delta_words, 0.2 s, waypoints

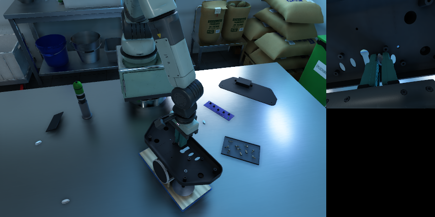R 73 633 492, -1 100 1, -60 -1 80, 11. Camera 1517, 1 69 72, 100 -2 0

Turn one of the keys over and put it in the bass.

R right 1 down 2 near 1 close 3
